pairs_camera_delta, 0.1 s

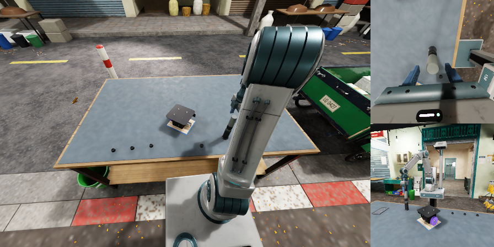R 287 -43 714, 0 62 78, 17 77 -62, 66. Base. Camera 758, 0 -62 -78

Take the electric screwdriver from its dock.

position x=+1 y=+19 z=+22 rotation rx=+0.0 ry=+0.0 rz=+0.0 grip=-11 | base forward=+0 left=+0 turn_left=+0.0
